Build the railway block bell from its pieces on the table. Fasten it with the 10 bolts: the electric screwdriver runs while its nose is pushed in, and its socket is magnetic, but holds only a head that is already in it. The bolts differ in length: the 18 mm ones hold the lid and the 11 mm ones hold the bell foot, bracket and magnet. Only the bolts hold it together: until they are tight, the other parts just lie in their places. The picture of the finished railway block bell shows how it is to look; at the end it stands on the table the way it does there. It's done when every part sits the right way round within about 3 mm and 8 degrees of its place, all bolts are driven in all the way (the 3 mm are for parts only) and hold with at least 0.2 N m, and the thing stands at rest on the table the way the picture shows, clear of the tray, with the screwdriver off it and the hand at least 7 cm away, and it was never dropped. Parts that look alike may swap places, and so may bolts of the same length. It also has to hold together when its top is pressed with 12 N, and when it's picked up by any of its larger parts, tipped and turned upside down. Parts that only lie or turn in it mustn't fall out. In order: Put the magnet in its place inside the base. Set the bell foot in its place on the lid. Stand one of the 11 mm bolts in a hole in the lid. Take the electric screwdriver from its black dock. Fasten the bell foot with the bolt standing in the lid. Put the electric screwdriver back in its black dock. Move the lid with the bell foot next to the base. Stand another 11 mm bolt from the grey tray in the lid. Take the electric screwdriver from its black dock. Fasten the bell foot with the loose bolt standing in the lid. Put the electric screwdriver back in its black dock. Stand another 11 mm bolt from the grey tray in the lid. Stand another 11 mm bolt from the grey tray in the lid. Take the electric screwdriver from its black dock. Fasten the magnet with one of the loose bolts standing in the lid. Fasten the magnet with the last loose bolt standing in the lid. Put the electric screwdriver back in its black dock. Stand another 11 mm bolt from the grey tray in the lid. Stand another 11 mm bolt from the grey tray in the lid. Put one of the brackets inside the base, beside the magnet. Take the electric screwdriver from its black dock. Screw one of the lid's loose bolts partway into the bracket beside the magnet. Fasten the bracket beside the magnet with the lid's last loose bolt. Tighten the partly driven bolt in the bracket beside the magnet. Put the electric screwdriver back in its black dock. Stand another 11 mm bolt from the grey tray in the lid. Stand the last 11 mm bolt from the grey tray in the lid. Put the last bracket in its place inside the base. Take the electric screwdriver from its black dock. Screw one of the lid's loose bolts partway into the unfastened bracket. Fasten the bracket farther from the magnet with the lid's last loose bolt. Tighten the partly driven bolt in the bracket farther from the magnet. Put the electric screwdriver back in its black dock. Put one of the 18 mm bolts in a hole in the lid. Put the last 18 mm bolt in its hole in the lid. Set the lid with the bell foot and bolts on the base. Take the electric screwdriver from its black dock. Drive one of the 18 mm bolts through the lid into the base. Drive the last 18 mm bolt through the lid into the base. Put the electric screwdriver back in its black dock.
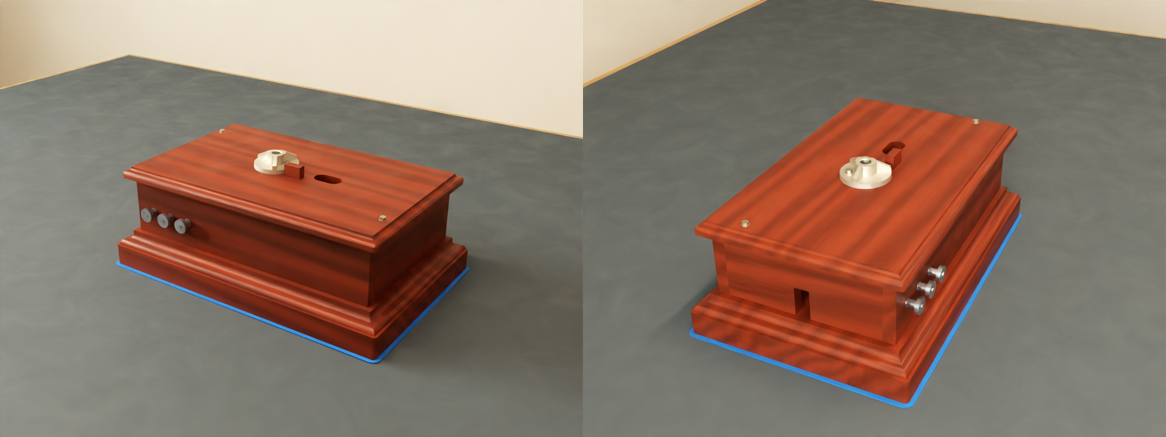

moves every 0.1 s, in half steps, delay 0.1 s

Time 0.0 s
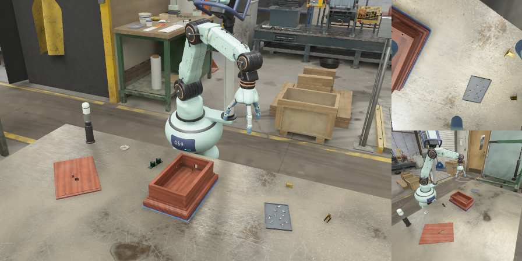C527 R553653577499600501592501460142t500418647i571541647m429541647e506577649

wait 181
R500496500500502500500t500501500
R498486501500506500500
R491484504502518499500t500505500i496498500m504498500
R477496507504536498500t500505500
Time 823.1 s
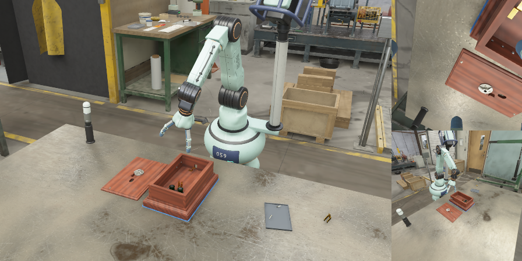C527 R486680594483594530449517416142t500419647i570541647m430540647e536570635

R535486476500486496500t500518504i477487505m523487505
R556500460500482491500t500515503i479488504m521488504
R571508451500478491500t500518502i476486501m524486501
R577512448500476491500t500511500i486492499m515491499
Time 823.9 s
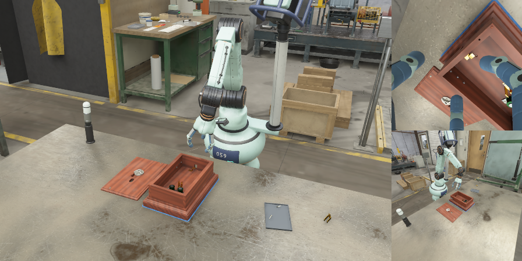C527 R513681576485596525479521405060t500453649i529517648m471517647e539572629

R582518445497474490500t500491499i518511500m481511500
R581518448496474488500t500504499i502501499m498501499
R579518449496472488500
R576520451497472490500i497498500m504498500
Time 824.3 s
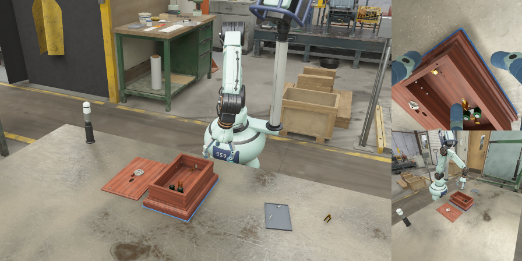C527 R531685564488597521501521402090t500447647i546527647m454526647e542575621

R576522451497472490500t500505500i496498500m504498500
R575520449497470490500t500511500i490494500m510494500
R576518446497470490500t500503500i496497500m504497500
R579518444497470490500t500510499i487493498m513492498
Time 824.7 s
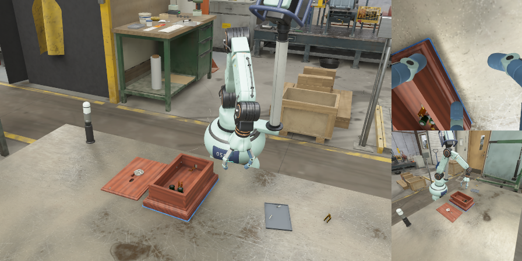C527 R547690552490598517524519405074t500456647i539523647m461522647e547580612

R578516445496470491500t500518496i478487494m522487494
R577514448496470491500t500519495i478488493m522488493
R578516450496470491500t500521493i476486490m524487490
R580518451496470493500t500516495i483490493m517490493
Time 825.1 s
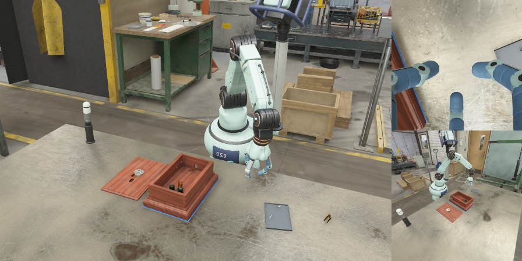C527 R565693540492599513546515413030t500474643i519511641m482510641e554586603

R579518451495472494500t500491505i513507507m487508507
R578518450495472494500i519511509m481511509
R578518450495472494500
R579522447495474494500
